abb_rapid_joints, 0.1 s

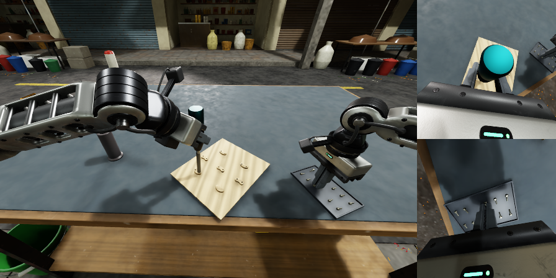R joints 90 63 -93 109 -91 87 -60, 414 -287 17, -1 0 -100, 96 27 -1, 2. L joints 82 41 -70 128 -121 76 -129, 442 44 143, 58 -41 -71, -57 -82 0, 35. Torso joints 249. Base. Camera 127 4 376, 80 4 -61, 5 -100 0
T_ROB_R: MoveAbsJ [89.6,63.3,-92.8,109.3,-91.0,87.4,-59.6], vmax, fine, tool0;
T_ROB_R: g_MoveTo 2.0;
T_ROB_L: MoveAbsJ [81.8,41.3,-70.5,128.2,-120.6,75.7,-128.9], vmax, fine, tool0;
T_ROB_L: g_MoveTo 34.8;
Set_torso [249.0];
Set_base [0.0,0.0,0.0];

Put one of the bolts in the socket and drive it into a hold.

T_ROB_R: MoveAbsJ [90.6,63.3,-91.2,109.4,-88.7,87.9,-58.6], vmax, fine, tool0;
T_ROB_R: g_MoveTo 3.5;
T_ROB_L: MoveAbsJ [81.2,41.5,-71.0,128.3,-121.4,75.3,-128.8], vmax, fine, tool0;
T_ROB_L: g_MoveTo 0.0;
Set_base [-0.1,0.0,0.0];
